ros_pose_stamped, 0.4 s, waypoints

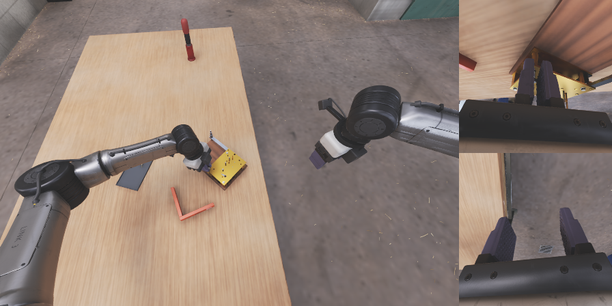R 451 -251 276, 0 0 -100, 46 -89 0, 60. L 502 106 62, -10 -26 -96, 94 -35 0, 8. Base. Head 2 62. Camera 224 2 704, 47 2 -88, 3 -100 0
right_pose: {position: {x: 0.4505, y: -0.2507, z: 0.2756}, orientation: {x: -0.972, y: -0.236, z: 0.000, w: 0.002}}
right_gripper: {position: 0.0598}
left_pose: {position: {x: 0.5019, y: 0.1065, z: 0.0622}, orientation: {x: 0.813, y: 0.566, z: -0.114, w: 0.079}}
left_gripper: {position: 0.0083}
base: {forward: 0.0000, left: 0.0000, turn_left: 0.000}
head: {pan: 0.035, tilt: 1.083}

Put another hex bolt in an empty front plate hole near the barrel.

right_pose: {position: {x: 0.4507, y: -0.2507, z: 0.2712}, orientation: {x: -0.972, y: -0.236, z: 0.001, w: 0.002}}
left_pose: {position: {x: 0.5020, y: 0.1064, z: 0.0578}, orientation: {x: 0.813, y: 0.566, z: -0.114, w: 0.079}}
left_gripper: {position: 0.0000}
head: {pan: 0.032, tilt: 1.082}
